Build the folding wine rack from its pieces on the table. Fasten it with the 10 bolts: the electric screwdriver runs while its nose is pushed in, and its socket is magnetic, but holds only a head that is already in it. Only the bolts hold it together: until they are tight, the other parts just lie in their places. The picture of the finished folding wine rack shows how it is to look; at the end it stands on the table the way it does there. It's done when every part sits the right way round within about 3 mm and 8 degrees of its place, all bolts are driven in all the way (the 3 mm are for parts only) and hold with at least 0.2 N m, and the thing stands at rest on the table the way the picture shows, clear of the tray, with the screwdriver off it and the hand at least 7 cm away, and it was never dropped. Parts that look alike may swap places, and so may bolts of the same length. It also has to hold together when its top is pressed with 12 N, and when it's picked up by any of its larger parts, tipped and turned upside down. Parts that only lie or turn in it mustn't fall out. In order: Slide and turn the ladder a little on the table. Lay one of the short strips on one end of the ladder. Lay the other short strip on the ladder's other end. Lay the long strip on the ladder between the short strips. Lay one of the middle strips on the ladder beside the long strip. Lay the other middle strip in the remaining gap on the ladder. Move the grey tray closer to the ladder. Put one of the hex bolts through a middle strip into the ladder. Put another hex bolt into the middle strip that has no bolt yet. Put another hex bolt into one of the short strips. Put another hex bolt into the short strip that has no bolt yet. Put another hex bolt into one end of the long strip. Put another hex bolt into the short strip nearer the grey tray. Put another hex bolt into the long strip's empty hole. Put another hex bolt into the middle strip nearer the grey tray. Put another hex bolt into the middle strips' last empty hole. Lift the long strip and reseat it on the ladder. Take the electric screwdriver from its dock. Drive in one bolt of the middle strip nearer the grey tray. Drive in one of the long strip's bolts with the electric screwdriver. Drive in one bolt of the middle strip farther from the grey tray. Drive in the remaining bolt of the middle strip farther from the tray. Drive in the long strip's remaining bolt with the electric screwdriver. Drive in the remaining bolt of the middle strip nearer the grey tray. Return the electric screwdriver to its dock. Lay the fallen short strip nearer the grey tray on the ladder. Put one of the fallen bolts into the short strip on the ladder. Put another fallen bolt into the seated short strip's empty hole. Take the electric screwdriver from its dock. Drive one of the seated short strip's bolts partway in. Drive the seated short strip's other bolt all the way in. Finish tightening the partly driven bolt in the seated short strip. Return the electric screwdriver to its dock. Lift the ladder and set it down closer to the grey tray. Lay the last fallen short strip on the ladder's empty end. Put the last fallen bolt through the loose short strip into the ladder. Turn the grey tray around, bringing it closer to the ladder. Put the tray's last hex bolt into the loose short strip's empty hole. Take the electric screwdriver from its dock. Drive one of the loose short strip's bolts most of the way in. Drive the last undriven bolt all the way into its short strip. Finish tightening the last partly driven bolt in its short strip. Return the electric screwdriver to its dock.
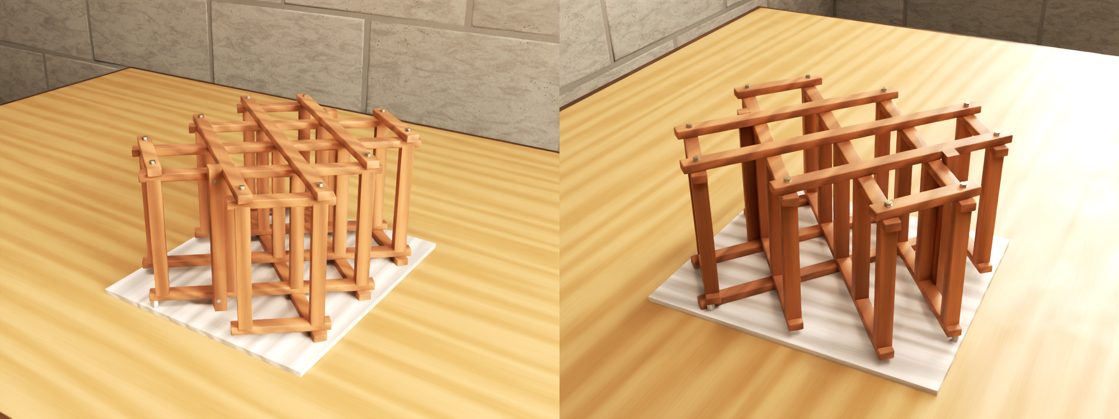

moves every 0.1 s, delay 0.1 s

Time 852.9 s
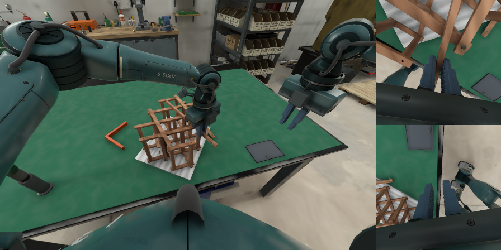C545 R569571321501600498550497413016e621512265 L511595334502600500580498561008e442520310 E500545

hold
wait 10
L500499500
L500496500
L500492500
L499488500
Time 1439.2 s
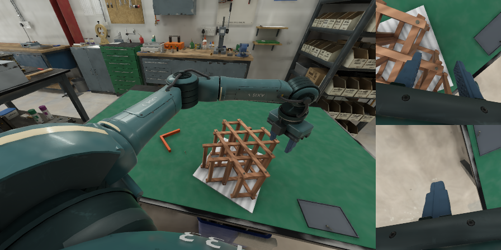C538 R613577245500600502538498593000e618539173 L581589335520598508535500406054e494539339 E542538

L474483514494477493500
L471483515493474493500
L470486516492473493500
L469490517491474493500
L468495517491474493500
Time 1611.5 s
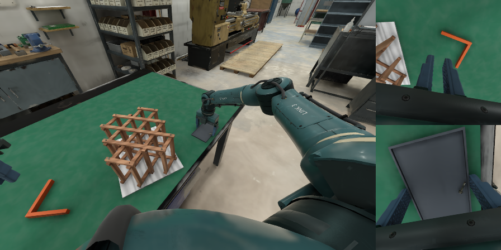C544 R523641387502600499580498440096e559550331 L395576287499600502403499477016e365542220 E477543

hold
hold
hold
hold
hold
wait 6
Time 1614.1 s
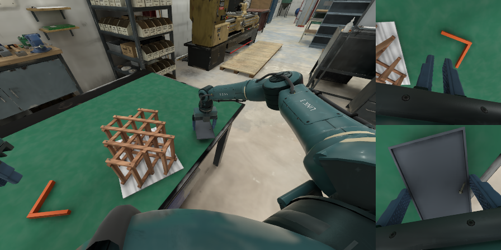C544 R519634383502600500599498515096e562546331 L395577286499600502403499477016e365543219 E477543

R495498496500472500500
R495497496500472500500
R496497496500472500500
R495497496500472500500
R495497496500472500500
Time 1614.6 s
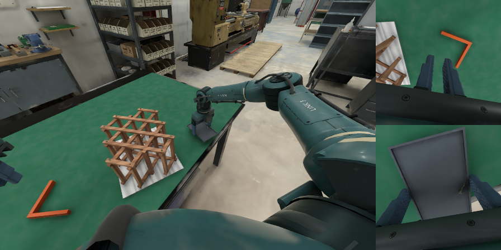C544 R517634381502600501578498563096e562547331 L395577286499600502403499477016e365543219 E477543

R495497496500472500500
R495497496500472500500e498498501
R494497496500472500500
R494497496500472500500
R495498496500472500500
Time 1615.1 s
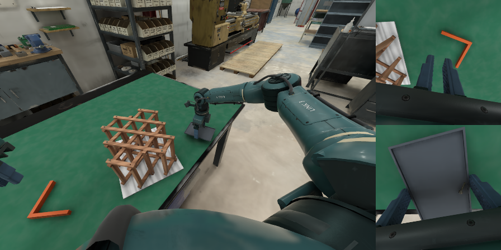C544 R516635379501600502541498591096e561547331 L395578287499600502403499477016e365543219 E477543

R495498496500472500500
R495498496500472500500
R495497496500472500500
R496497496500472500500
R496499496500474500500
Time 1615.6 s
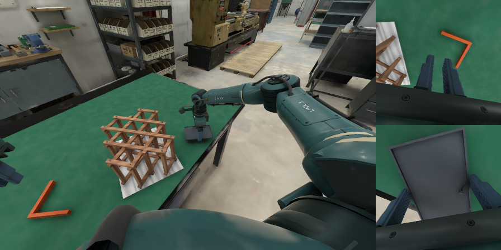C544 R513636377500600502489498599096e561548331 L395578286499600502403499477016e365543219 E477543

R497501497500480500500
R498503498500489500500
R499505500
R499506500
R499507499
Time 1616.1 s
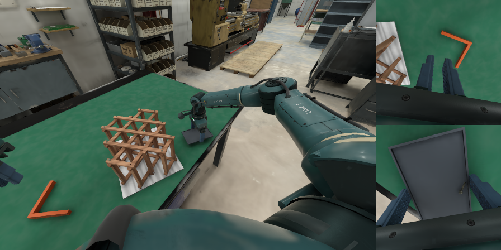C544 R512638377499600502461498592096e560550331 L395578286499600502403499477016e365543219 E477543

R500507499
R500507499
R500506500
R500504500
R501501500
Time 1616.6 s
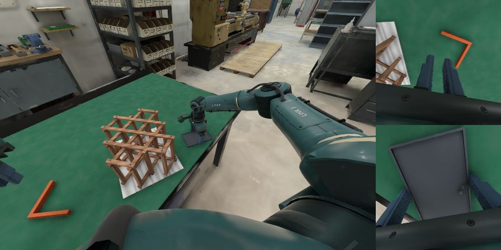C544 R512644377499600502461498592096e558553330 L395578287499600502403499477016e365543219 E477543

R500501500
hold
hold
hold
hold
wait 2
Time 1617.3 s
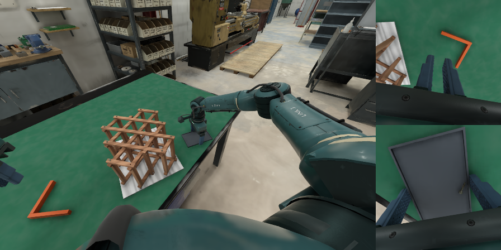C544 R512644377499600502461498592096e558553331 L395578287499600502403499477016e365543219 E477543

R500503500500500500514
hold
R501503500
hold
hold
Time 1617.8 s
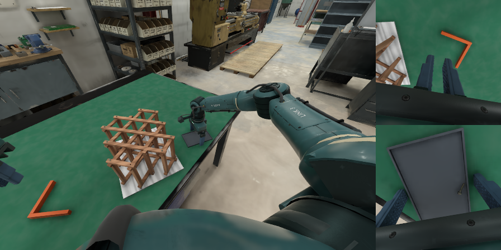C544 R512644377499600502461498592109e557553331 L395578287499600502403499477016e365543219 E477543

hold
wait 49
R501501500
R501498499
R501492500
R502486501500500501460
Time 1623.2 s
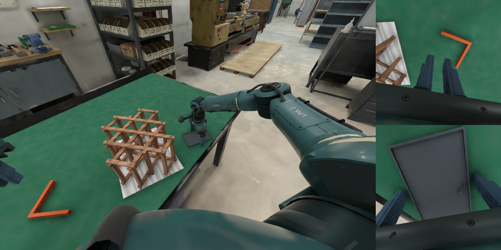C544 R512643377499600502461498592110e558553331 L395578287499600502403499477016e365543219 E477543

R504486503500504507460
R505488504500509516460
R506491506500512522460
R507494507499513524460
R507495507498512524460
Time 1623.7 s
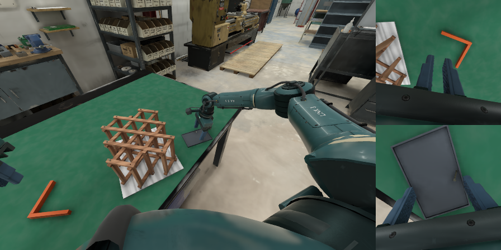C544 R514637379476597504475490596074e570551328 L395578287499600502403499477016e365543219 E477543

R508494508497512524460
R509493508496512524460
R510493508495512525464
R508494507494511525500
R505497507493509524500
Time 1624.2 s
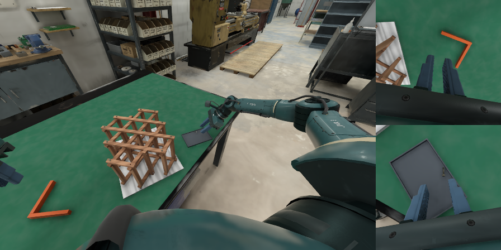C544 R519634383437577508502492600029e584559321 L395578287499600502403499477016e365543219 E477543

R501503505495506517500
R498509503
R495509501
R496507501
R498505500
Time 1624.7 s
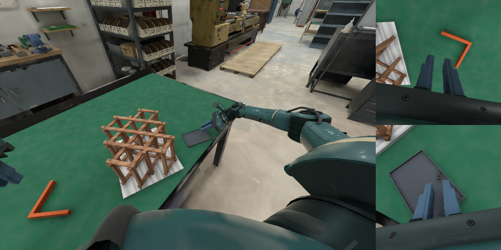C544 R518637384424564509510498599015e583567318 L395578287499600502403499477016e365543219 E477543

hold
R500500500
hold
hold
hold
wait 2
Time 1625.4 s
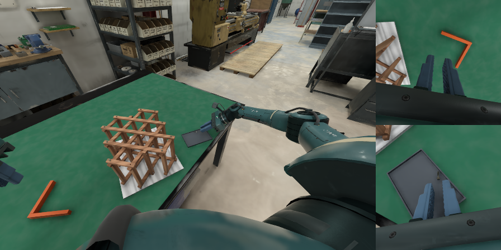C544 R518637385424564509510498599015e582568318 L395578287499600502403499477016e365543219 E477543

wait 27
R499500500500500500497
R497500500500501500507
R493501501
R488502501500502500500
R483503502500503501500
R484504501
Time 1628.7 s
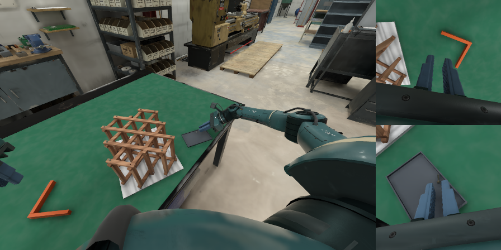C544 R515638385424564510512498599012e581568319 L395578287499600502403499477016e365543219 E477543

R488505501
R494505501
R497504500
hold
hold
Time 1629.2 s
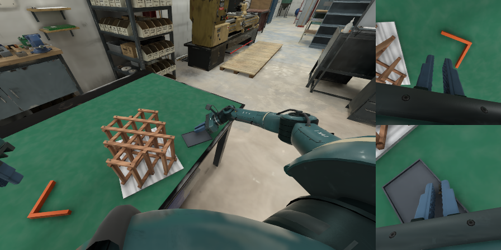C544 R510640385424564511513498599012e577570320 L395578287499600502403499477016e365543219 E477543

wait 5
R500501500
R500503500
R500504500
R500503501
R500503501
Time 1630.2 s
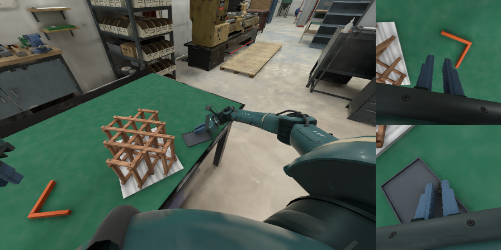C544 R510641385424564511513498599012e577571319 L395578287499600502403499477016e365543219 E477543

R500500500
hold
hold
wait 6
R499500499
R499500498
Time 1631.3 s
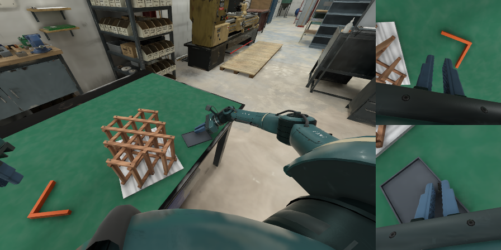C544 R510641385424564511513498599012e577571319 L395578287499600502403499477016e365543219 E477543

R500500497
R500500497
R500500497
R500500497
R501500497
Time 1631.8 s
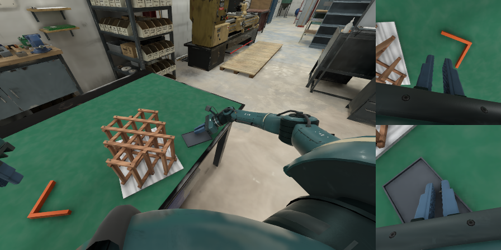C544 R509641384424564511513498599012e578571319 L395578287499600502403499477016e365543219 E477543

R500501497
hold
hold
hold
hold
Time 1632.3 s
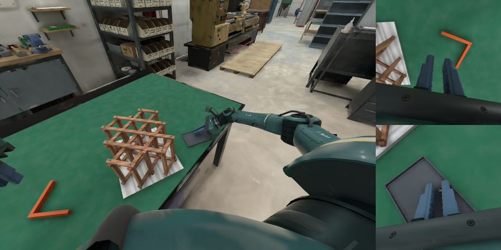C544 R509641383424564511513498599012e579571319 L395578287499600502403499477016e365543219 E477543

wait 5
R500499500499501499500
R500498500499502499500
R502495501500504500500
R503492500500507500500
R507492499500510500500
R511492498500512500503
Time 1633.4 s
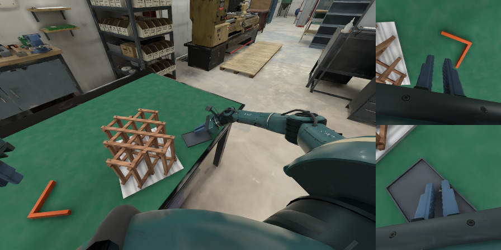C544 R510640383425564516519499598012e582569318 L395578287499600502403499477016e365543219 E477543

R515495496500512500500
R515496495500511500500
R512498495500508500500
R507498498500505500500
hold
